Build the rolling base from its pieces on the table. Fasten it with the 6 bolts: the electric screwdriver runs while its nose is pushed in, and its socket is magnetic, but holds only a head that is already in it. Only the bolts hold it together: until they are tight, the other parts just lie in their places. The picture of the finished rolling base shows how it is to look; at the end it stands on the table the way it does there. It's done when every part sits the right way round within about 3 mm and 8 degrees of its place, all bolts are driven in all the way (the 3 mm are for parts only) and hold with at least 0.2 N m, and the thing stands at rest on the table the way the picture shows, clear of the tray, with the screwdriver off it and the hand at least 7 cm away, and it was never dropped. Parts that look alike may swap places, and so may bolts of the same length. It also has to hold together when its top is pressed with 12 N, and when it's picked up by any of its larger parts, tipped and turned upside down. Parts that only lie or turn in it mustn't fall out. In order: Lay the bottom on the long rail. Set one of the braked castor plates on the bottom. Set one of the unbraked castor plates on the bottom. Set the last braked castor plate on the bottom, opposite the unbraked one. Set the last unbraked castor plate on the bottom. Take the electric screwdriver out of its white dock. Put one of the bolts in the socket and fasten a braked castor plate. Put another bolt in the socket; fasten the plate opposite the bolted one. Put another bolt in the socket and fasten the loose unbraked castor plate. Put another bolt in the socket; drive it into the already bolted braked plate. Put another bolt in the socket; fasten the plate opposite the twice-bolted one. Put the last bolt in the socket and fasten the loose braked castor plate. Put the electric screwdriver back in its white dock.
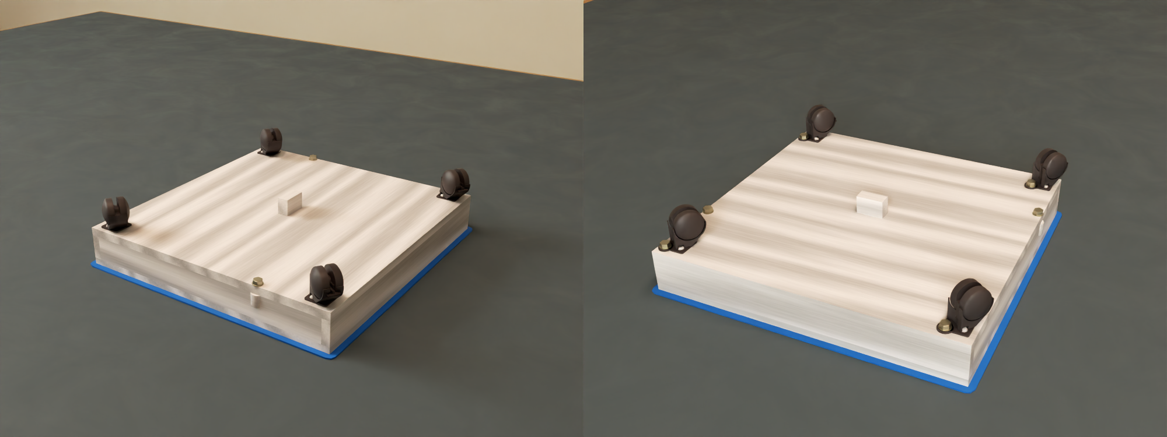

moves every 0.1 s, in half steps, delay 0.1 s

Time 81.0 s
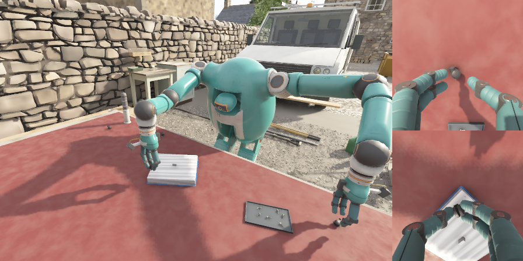C525 R458618413501600502445499583009t500486645i512512646m488513647e472567485 L620627362500600500469500405031t500525645i512477647m488476647e654537421

R490524498503524503500
R494528497501510501500
R499522499
R500516500
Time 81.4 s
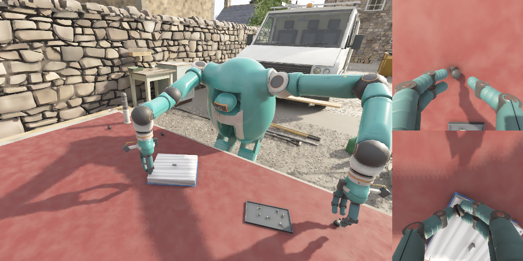C525 R456622413501600504455497589009t500486645i512512646m488513647e474566483 L620627362500600500469500405031t500525645i512477647m488476647e654537421

hold
hold
hold
hold
hold
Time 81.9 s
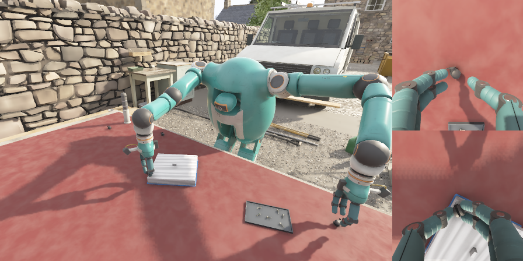C525 R456624413501600504454497589009t500486645i512512646m488513647e474566483 L620627362500600500469500405031t500525645i512477647m488476647e654537421

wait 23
R500502500500500503500
R499504501498500507500
R499504501
R499504501
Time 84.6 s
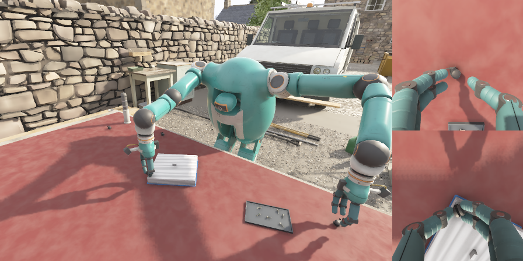C525 R456624413497600503454496589009t500486645i512512646m488513647e473568484 L620627362500600500469500405031t500525645i512477647m488476647e654537421

R500504500
hold
R500504500
R500504500
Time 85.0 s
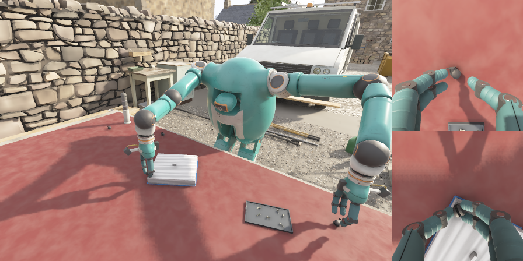C525 R456625413497600503454496589009t500486645i512512646m488513647e474569484 L620627362500600500469500405031t500525645i512477647m488476647e654537421

R500504500
R500502500
R500502500
hold
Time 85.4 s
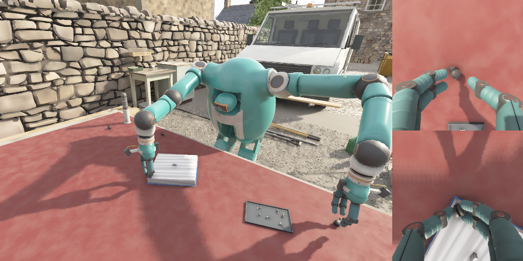C525 R456626413497600503454496589009t500486645i512512646m488513647e474569484 L620627362500600500469500405031t500525645i512477647m488476647e654537421

Rt500507497
hold
hold
hold
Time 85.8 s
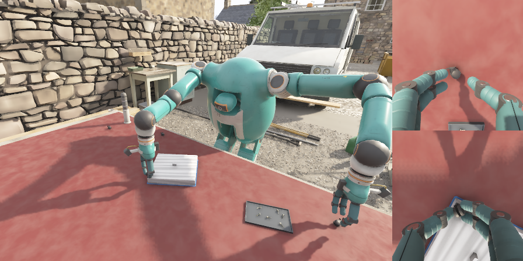C525 R456626413497600503454496589009t500487645i512512646m488513647e474569484 L620627362500600500469500405031t500525645i512477647m488476647e654537421

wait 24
Rt500506498
R500498500
hold
R501498499499500499500
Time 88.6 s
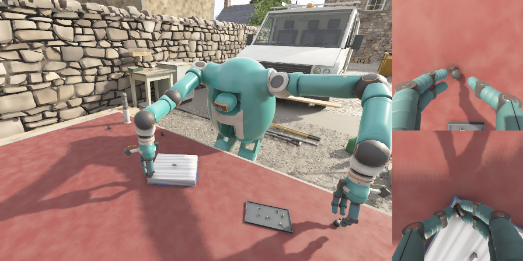C525 R456626413497600503454496589009t500486645i512512646m488513647e474569484 L620627362500600500469500405031t500525645i512477647m488476647e654537421

R500498500496500496500
R499500501496500493500
R499502501497500494500
R500504500
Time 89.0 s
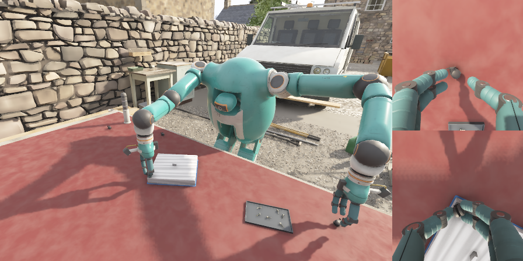C525 R456625413501600500454500589009t500486645i512512646m488513647e472570486 L620627362500600500469500405031t500525645i512477647m488476647e654537421

hold
R500504500
hold
hold
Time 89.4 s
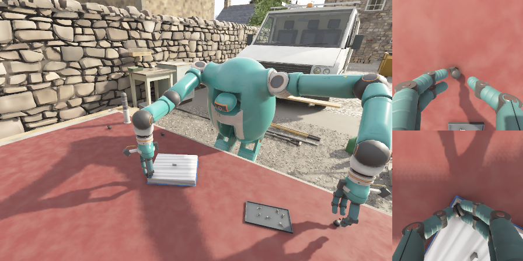C525 R456626413501600500454500589002t500490644i512509645m488509646e472570486 L620627362500600500469500405031t500525645i512477647m488476647e654537421

Rt500506498m500496499
R500500500m500497499
hold
Ri500496499
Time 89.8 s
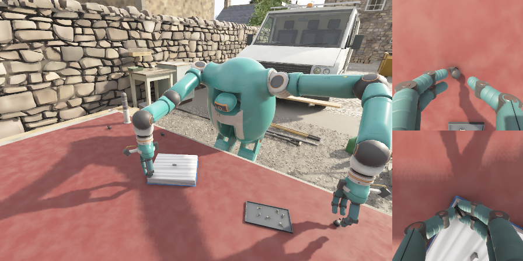C525 R456626413501600500454500589001t500491644i512509645m488509646e472570485 L620627362500600500469500405031t500525645i512477647m488476647e654537421

Rm500496498
hold
hold
Rm500496499
hold
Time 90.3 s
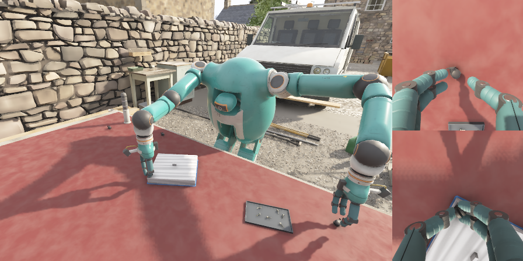C525 R456626413501600500454500589001t500491644i512509645m488509645e472570485 L620627362500600500469500405031t500525645i512477647m488476647e654537421

hold
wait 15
Rm500496498
hold
hold
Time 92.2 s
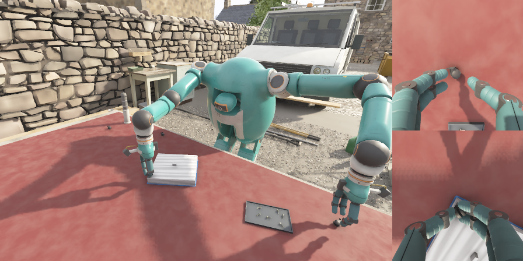C525 R456626413501600500454500589001t500491644i512509645m488508646e472570485 L620627362500600500469500405031t500525645i512477647m488476647e654537421

R500502500
hold
hold
R500502500
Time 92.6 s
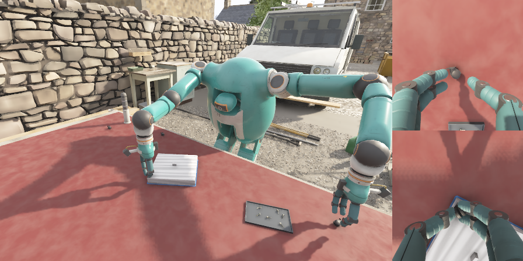C525 R456626413501600500454500589001t500491644i512508645m488508646e472570486 L620627362500600500469500405031t500525645i512477647m488476647e654537421

hold
R500504500
hold
hold
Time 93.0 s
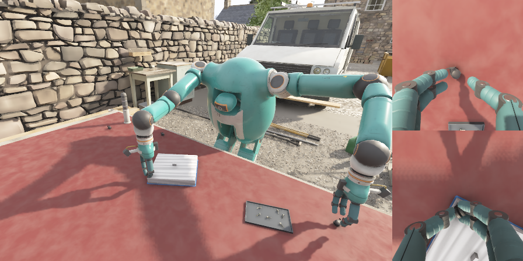C525 R456626413501600500454500589001t500491644i512508645m488508645e472570485 L620627362500600500469500405031t500525645i512477647m488476647e654537421

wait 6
Rt500503499i500498499m500498499
Rt500501500i500499500m500499500
Rt500499500i500501500m500501500
Rt500497500i500503500m500503500
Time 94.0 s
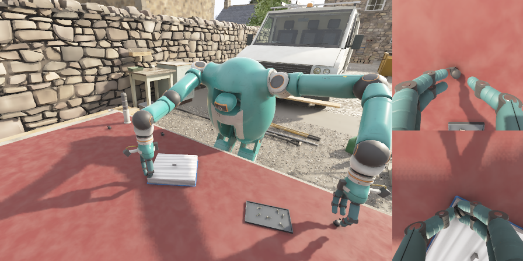C525 R456626413501600500454500589002t500489645i512508645m488508646e472570485 L620627362500600500469500405031t500525645i512477647m488476647e654537421

Rt500496500i500504500m500504500
Rt500493500i500508501m500508501
Rt500491500i500512501m500512501
Ri500509501m500510501
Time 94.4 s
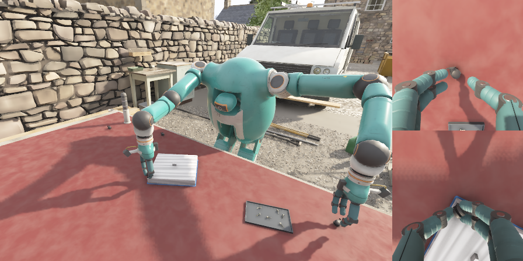C525 R456627413501600500454500589012t500484645i512514646m488513646e472570486 L620627362500600500469500405031t500525645i512477647m488476647e654537421

Rm500506501
hold
hold
Rt500499501
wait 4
R500492500
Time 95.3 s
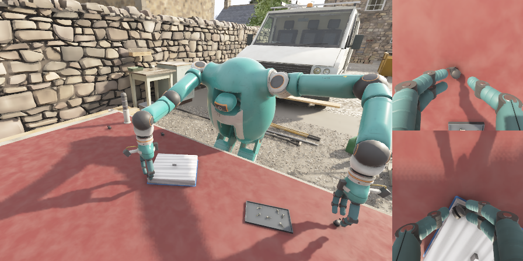C525 R456626413501600500454500589026t500478646i512521646m488521647e472570486 L620627362500600500469500405031t500525645i512477647m488476647e654537421

R500484500
R500472500e486492503
R500468500
R499472501
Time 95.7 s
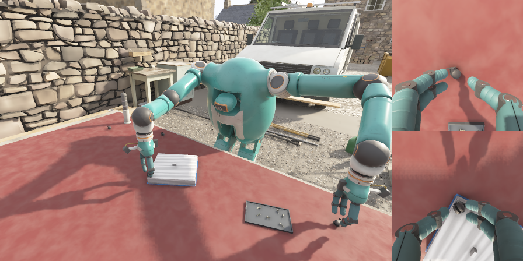C525 R456621413501600500454500589026t500478646i512521646m488521647e470569486 L620627362500600500469500405031t500525645i512477647m488476647e654537421

R499478499
hold
R500498500
hold
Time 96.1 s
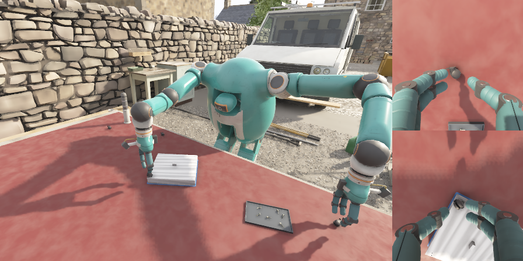C525 R456619413501600500454500589026t500478646i512521646m488521647e470568486 L620627362500600500469500405031t500525645i512477647m488476647e654537421

hold
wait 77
L500492500500510500500
L500484500500526500500
L500484500500544500500
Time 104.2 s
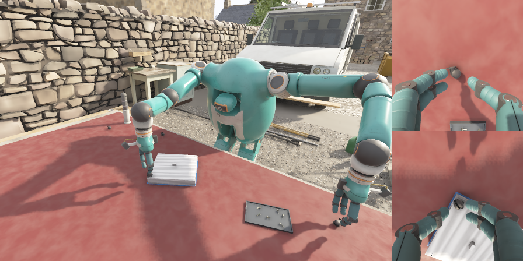C525 R456619413501600500454500589026t500478646i512521646m488521647e470568486 L620625362500600500456500410031t500525645i512477647m488476647e654536421

L500492500500558500500
L501498501500566500500
L501498501500568500500
L501498501500568500500
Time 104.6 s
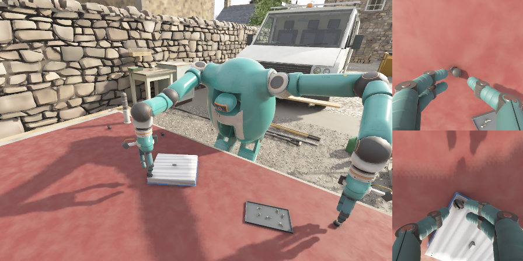C525 R456619413501600500454500589026t500478646i512521646m488521647e470568486 L620624363500600500423500436031t500525645i512477647m488476647e655536422

L501498501500568500500
L500498500500568500500
L500498500500568500500
L501498501500568500500
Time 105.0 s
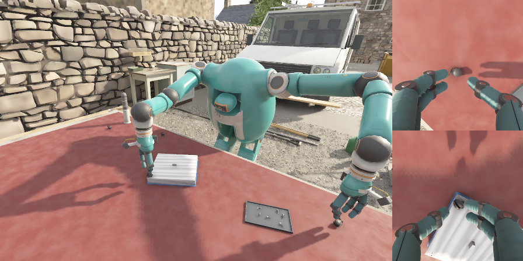C525 R456619413501600500454500589026t500478646i512521646m488521647e470568486 L621624363500600500402500482031t500525645i512477647m488476647e655535422

L501498501500566500500
L500498500500568500500
L500500500500568500500
L500500500500566500500
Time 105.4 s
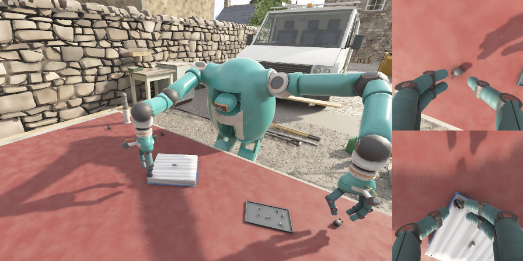C525 R456619413501600500454500589026t500478646i512521646m488521647e470568486 L621623363500600500407500538031t500525645i512477647m488476647e655535422

L500502503500562500500
L500512503500544500500
L500522500500520500500e494506494
L501520499501506501500
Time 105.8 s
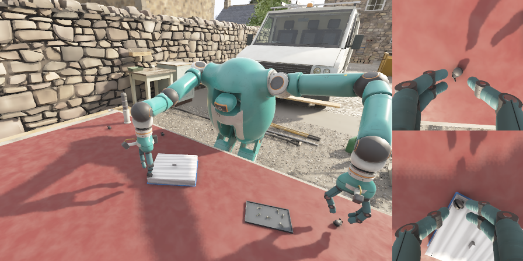C525 R456619413501600500454500589026t500478646i512521646m488521647e470568486 L621626363500600500420500561031t500525645i512477647m488476647e655536422

hold
hold
hold
hold
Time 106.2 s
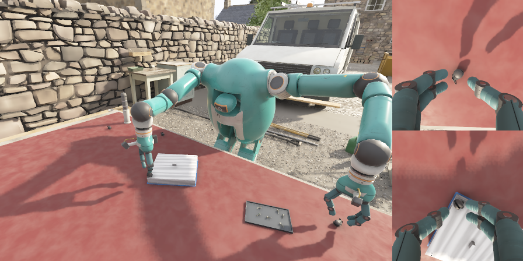C525 R456619413501600500454500589026t500478646i512521646m488521647e469568486 L621627363500600500421500561031t500525645i512477647m488476647e655536422

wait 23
L499502501
L497510500
L497520500
L499526501
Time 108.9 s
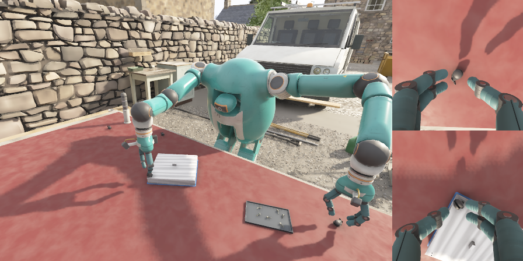C525 R456619413501600500454500589026t500478646i512521646m488521647e470568486 L620628363500600500421499561031t500525645i512477647m488476647e654538421

L499526501
L500524500
L500518500
L500510500
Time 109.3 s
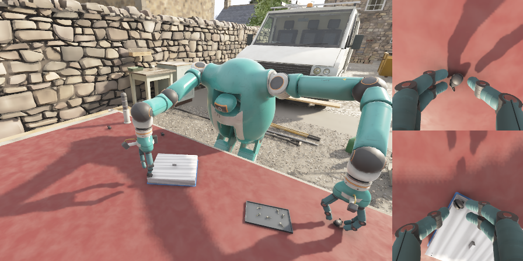C525 R456619413501600500454500589026t500478646i512521646m488521647e470569486 L620634363500600500421499561031t500525645i512477647m488476647e654540420

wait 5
L500502500
L500504500
L500504500t500498500i500502500m500504499
L500504500t500489500i500511500m500511500
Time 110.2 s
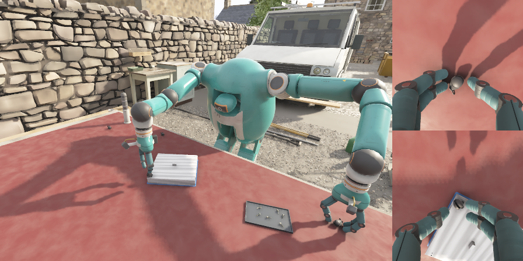C525 R456619413501600500454500589026t500478646i512521646m488521647e470568486 L620635363500600500421500561029t500524645i512477647m488477647e654541420

Lt500497499i500502499m500503499
L499504501500500500500t500494498i500505499m500506499
Lt500491496i500507497m500509497
Lt500490497i500508498
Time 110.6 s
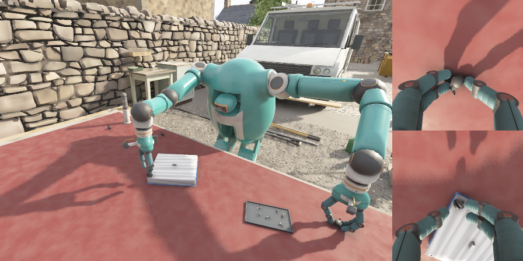C525 R456619413501600500454500589026t500478646i512521646m488521647e470569486 L620635363500600500421500561017t500517644i512483646m488482646e654541420

hold
hold
hold
hold
hold
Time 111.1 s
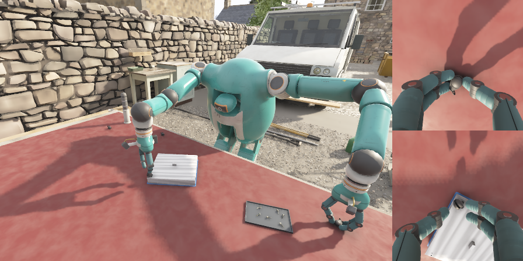C525 R456619413501600500454500589026t500478646i512521646m488521647e470568486 L620635363500600500421500561014t500516644i512487645m488483646e654541420

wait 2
Le506514503
L500498500
L501490501
L499474499m500508498
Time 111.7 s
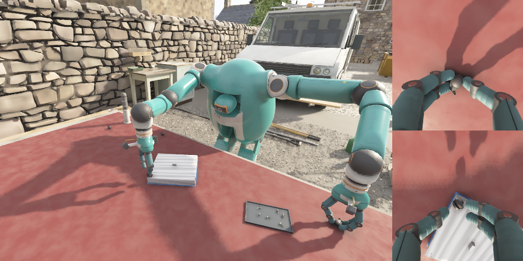C525 R456619413501600500454500589026t500478646i512521646m488521647e469570486 L620633363500600500421500561013t500516644i512487645m488483646e655542421

L499458499
L500456500
L500468500
L500482500
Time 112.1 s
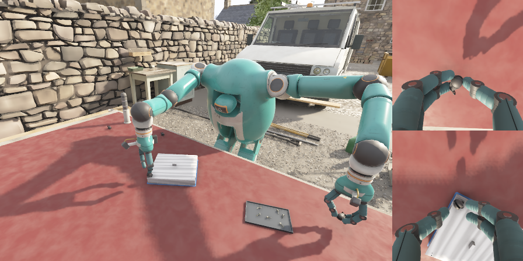C525 R456619413501600500454500589026t500478646i512521646m488521647e469570486 L620626363500600500421500561013t500516644i512487645m488483646e655537422

hold
hold
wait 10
Li500502500
hold
